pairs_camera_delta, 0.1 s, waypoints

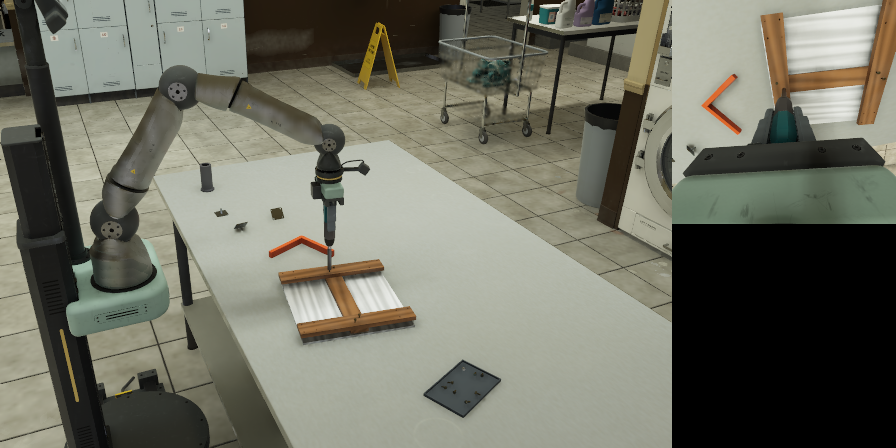R -16 -2 1655, 0 89 45, 24 44 -86, 27. Base. Camera 919, 0 -89 -45

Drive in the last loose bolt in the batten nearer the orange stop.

position x=+0 y=+4 z=+2 rotation rx=+0.4 ry=+0.0 rz=+0.0 grip=-26 | base forward=+0 left=+0 turn_left=+0.0
